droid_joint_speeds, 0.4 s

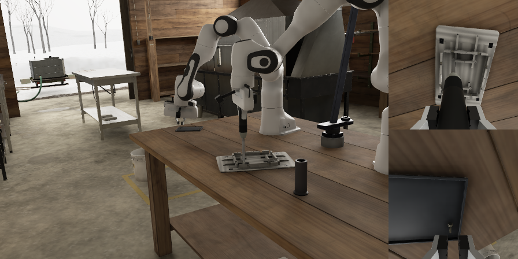R joints -44 30 -3 131 15 12 62, 418 -769 38, 11 -7 -99, 82 -55 13, 12. L joints 18 10 23 126 -7 43 25, 486 -2 216, 4 -1 -100, -34 -94 0, 31. Camera 1281 1202 523, -42 -87 -24, -89 45 -6

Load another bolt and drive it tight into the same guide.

[-0.01, 0.07, 0.02, -0.02, 0.02, -0.06, 0.00, 0.85, 0.00, 0.01, 0.00, 0.01, -0.01, -0.02, 0.01, 1.00]
